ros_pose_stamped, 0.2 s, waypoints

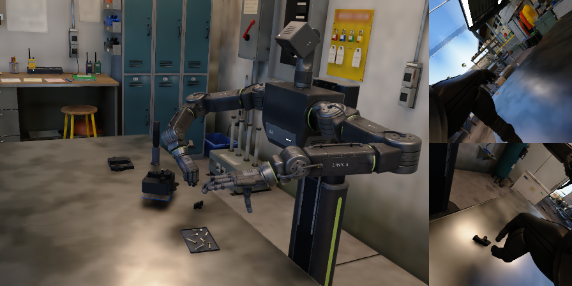R 412 -137 89, -8 1 -100, -24 97 3, 4, tips 14 25 103, 15 46 102, 5 36 59, -8 34 52, -17 33 48. L 543 371 257, 39 -16 -91, -84 34 -43, 81, tips 12 28 93, 18 -106 93, 3 -106 95, -10 -106 92, -25 -102 73. Base. Camera 1024 1227 699, -44 -85 -28, -90 44 6
right_pose: {position: {x: 0.4117, y: -0.1374, z: 0.0889}, orientation: {x: 0.123, y: -0.992, z: -0.011, w: 0.041}}
right_gripper: {position: 0.0035}
right_thumb: {thumb_x: 0.0136, thumb_y: 0.0249, thumb_z: 0.1026}
right_index: {index_x: 0.0146, index_y: 0.0457, index_z: 0.1020}
right_middle: {middle_x: 0.0051, middle_y: 0.0364, middle_z: 0.0588}
right_ring: {ring_x: -0.0082, ring_y: 0.0338, ring_z: 0.0524}
right_little: {little_x: -0.0172, little_y: 0.0329, little_z: 0.0478}
left_pose: {position: {x: 0.5430, y: 0.3713, z: 0.2573}, orientation: {x: -0.547, y: 0.809, z: -0.181, w: 0.121}}
left_gripper: {position: 0.0806}
left_thumb: {thumb_x: 0.0122, thumb_y: 0.0275, thumb_z: 0.0929}
left_index: {index_x: 0.0178, index_y: -0.1061, index_z: 0.0932}
left_middle: {middle_x: 0.0033, middle_y: -0.1063, middle_z: 0.0948}
left_ring: {ring_x: -0.0104, ring_y: -0.1065, ring_z: 0.0918}
left_little: {little_x: -0.0248, little_y: -0.1023, little_z: 0.0735}
base: {forward: 0.0000, left: 0.0000, turn_left: 0.000}

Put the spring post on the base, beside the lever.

right_pose: {position: {x: 0.3953, y: -0.1139, z: 0.0547}, orientation: {x: 0.183, y: -0.983, z: -0.002, w: 0.008}}
right_gripper: {position: 0.0134}
right_thumb: {thumb_x: 0.0125, thumb_y: 0.0201, thumb_z: 0.1047}
right_index: {index_x: 0.0126, index_y: 0.0581, index_z: 0.1051}
right_middle: {middle_x: 0.0051, middle_y: 0.0369, middle_z: 0.0613}
right_ring: {ring_x: -0.0082, ring_y: 0.0338, ring_z: 0.0545}
right_little: {little_x: -0.0173, little_y: 0.0329, little_z: 0.0499}
left_pose: {position: {x: 0.5430, y: 0.3715, z: 0.2573}, orientation: {x: -0.546, y: 0.809, z: -0.181, w: 0.121}}
left_thumb: {thumb_x: 0.0121, thumb_y: 0.0277, thumb_z: 0.0928}
left_index: {index_x: 0.0177, index_y: -0.1057, index_z: 0.0938}
left_middle: {middle_x: 0.0029, middle_y: -0.1069, middle_z: 0.0943}
left_ring: {ring_x: -0.0104, ring_y: -0.1066, ring_z: 0.0917}
left_little: {little_x: -0.0245, little_y: -0.1028, little_z: 0.0732}
base: {forward: 0.0000, left: -0.0001, turn_left: 0.000}
